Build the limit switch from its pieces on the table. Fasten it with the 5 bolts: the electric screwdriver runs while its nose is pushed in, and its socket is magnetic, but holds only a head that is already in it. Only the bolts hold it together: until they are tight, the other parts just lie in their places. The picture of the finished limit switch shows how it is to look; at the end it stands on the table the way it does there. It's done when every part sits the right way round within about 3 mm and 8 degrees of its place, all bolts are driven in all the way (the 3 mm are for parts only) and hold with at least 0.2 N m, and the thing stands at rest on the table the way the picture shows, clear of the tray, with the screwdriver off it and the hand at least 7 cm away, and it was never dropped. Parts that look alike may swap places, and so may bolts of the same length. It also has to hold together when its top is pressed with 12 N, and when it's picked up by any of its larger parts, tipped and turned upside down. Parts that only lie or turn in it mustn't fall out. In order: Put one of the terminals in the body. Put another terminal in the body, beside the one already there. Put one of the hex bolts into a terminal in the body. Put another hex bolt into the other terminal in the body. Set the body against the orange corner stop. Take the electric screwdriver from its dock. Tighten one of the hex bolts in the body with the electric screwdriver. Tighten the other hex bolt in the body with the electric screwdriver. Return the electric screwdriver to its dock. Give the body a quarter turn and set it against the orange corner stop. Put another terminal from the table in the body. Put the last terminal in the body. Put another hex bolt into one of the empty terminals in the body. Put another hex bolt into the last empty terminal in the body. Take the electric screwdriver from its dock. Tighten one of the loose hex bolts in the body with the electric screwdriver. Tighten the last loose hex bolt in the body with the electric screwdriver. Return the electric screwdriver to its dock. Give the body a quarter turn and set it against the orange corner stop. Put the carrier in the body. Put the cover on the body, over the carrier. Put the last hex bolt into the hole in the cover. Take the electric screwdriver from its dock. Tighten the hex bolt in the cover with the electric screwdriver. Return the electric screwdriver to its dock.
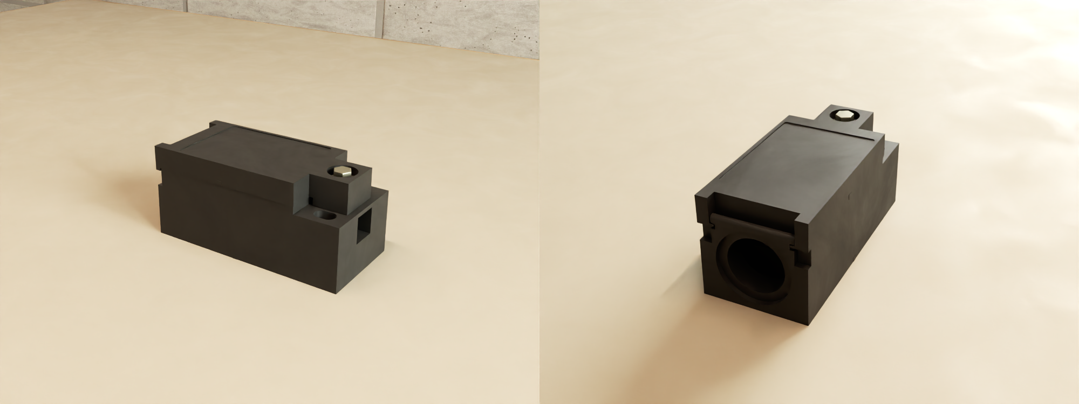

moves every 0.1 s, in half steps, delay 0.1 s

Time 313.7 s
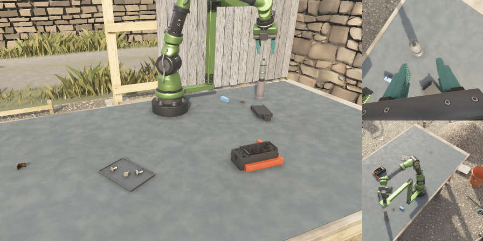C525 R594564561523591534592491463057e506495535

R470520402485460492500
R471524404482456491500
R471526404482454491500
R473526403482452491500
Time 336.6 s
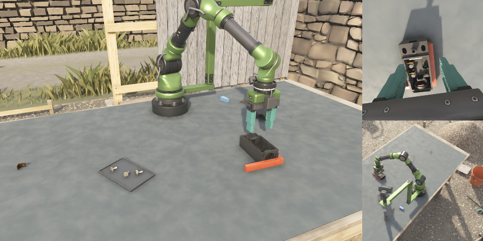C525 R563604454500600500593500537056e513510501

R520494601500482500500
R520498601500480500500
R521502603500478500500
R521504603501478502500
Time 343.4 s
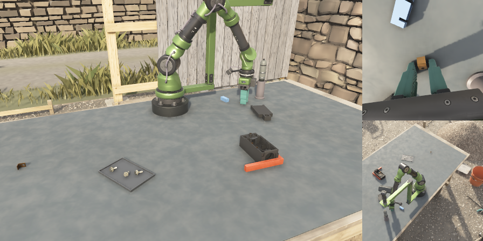C525 R574624560500600500543500590025e530507534

hold
hold
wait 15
R500490500
R500474500
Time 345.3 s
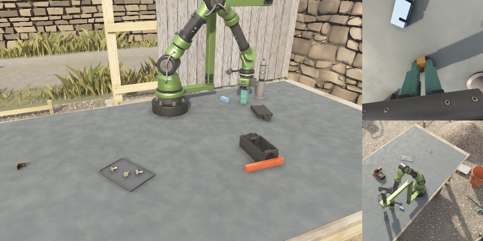C525 R574624560500600500543500590014e530507534

R506460485
R512450456500502500500
R516454426500504500500
R518470406500504500500
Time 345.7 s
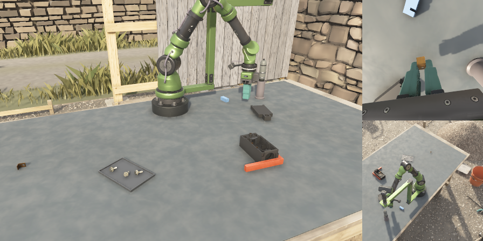C525 R576614553501600500544500590014e525503532

R518484396498506501500
R518488394498506501500e491504458
R518492394500506500500
R518494394499508498500
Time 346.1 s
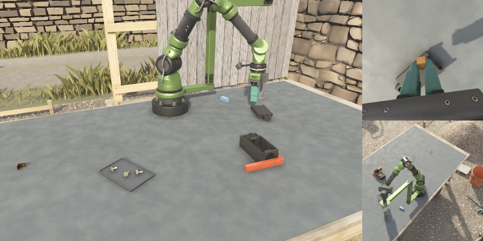C525 R580610531500600500547500588014e521503524

R519498392499508498500
R521500391499506498500
R521502391499506498500
R521502391497508500500
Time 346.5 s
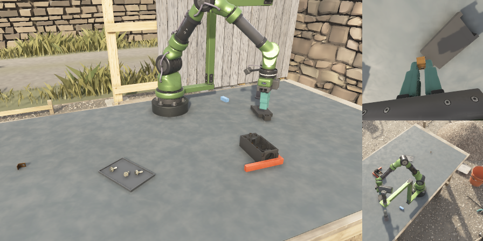C525 R584610508501600500552500586014e521506515

R519504392497508500500
R516504395499508498500
R516506395499506498500
R521510394500506500500
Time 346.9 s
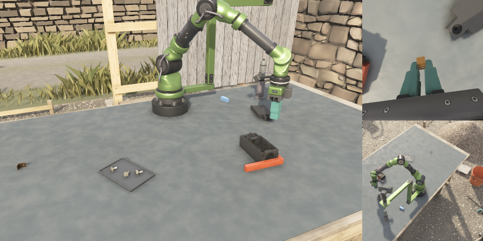C525 R588611484501600499557500582014e523512506

R522516395500506500500
R520520397499506498500
R518524409499504498500
R513532429499504498500
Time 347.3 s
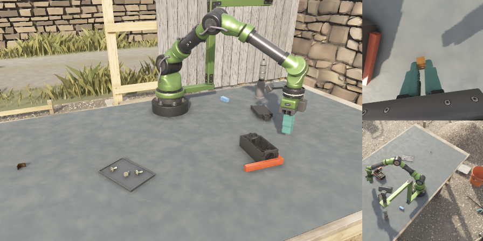C525 R592614462501600499560500580014e528523496

R510536453
R505534478
R502522493
R500510500
